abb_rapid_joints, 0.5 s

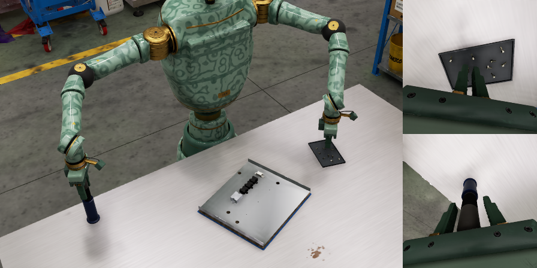R joints 85 89 -95 66 -109 89 -110, 342 -690 154, 0 1 -100, 86 -51 -1, 52. L joints 94 33 -126 79 -101 62 -104, 526 250 36, 0 0 -100, 75 -66 0, 9. Torso joints 326. Base. Camera 1606 -896 1380, -68 36 -64, 51 86 -5
T_ROB_R: MoveAbsJ [85.3,88.8,-94.8,66.1,-109.4,89.2,-109.6], vmax, fine, tool0;
T_ROB_R: g_MoveTo 51.6;
T_ROB_L: MoveAbsJ [94.5,33.0,-125.6,78.6,-101.2,61.9,-103.7], vmax, fine, tool0;
T_ROB_L: g_MoveTo 9.5;
Set_torso [326.4];
Set_base [0.0,0.0,0.0];

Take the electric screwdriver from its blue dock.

T_ROB_R: MoveAbsJ [85.4,88.8,-94.7,66.1,-109.5,89.4,-109.6], vmax, fine, tool0;
T_ROB_R: g_MoveTo 0.3;
T_ROB_L: g_MoveTo 9.7;
Set_base [0.0,0.1,0.0];
